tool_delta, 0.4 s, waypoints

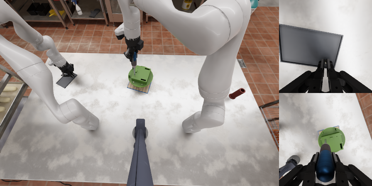R -34 500 482, -1 100 0, 54 1 84, 34. L -555 777 552, 0 100 0, 32 0 95, 6. Camera 805, 0 90 44, 100 0 0

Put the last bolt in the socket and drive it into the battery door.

R499499500500500500466 L500500501500500500501
